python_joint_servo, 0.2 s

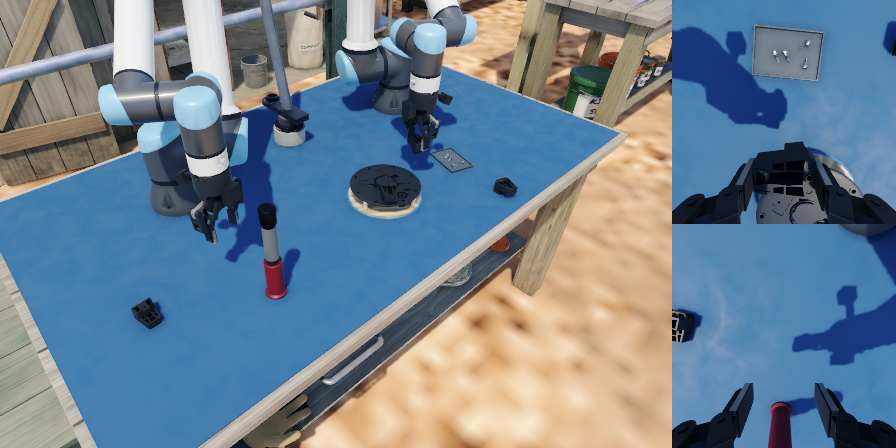R joints -31 -22 140 118 90 -51, 375 -455 131, 1 1 -100, -33 94 0, 63. L joints 21 -1 127 126 90 -80, 396 150 117, 0 1 -100, 98 -19 0, 56. Camera 1108 -781 788, -57 50 -65, 66 75 0
right.servo_j([-0.549, -0.382, 2.448, 2.064, 1.562, -0.890])
right.gripper.move(0.063)
left.servo_j([0.365, -0.014, 2.214, 2.197, 1.577, -1.395])
left.gripper.move(0.056)

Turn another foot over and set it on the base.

right.servo_j([-0.714, -0.362, 2.442, 2.077, 1.570, -0.944])
right.gripper.move(0.059)
left.servo_j([0.485, 0.046, 2.159, 2.200, 1.568, -1.521])
left.gripper.move(0.046)
